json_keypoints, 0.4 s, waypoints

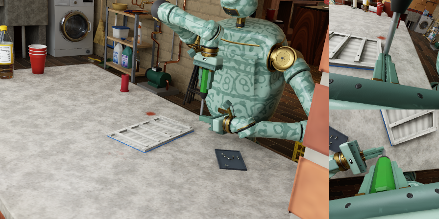R 399 62 973, -1 -1 -100, 0 -100 1, 31. L 400 71 835, 1 -99 -15, -100 -1 0, 2. Base. Camera 1642 1023 1415, -69 -64 -34, -70 70 9
{"right": {"points": [399.4, 62.3, 1093.5, 398.9, 87.0, 973.3, 398.7, 36.3, 973.6]}, "left": {"points": [398.9, 190.0, 852.4, 389.0, 71.2, 834.9, 410.5, 71.4, 835.0]}, "base": [0.0, 0.0, 0.000]}

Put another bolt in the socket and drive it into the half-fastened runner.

{"right": {"points": [399.7, 62.5, 1098.3, 399.2, 82.2, 978.3, 398.7, 41.5, 978.4]}, "left": {"points": [399.4, 190.2, 852.7, 389.9, 71.4, 835.6, 409.9, 71.5, 835.5]}, "base": [0.0, -0.5, 0.000]}
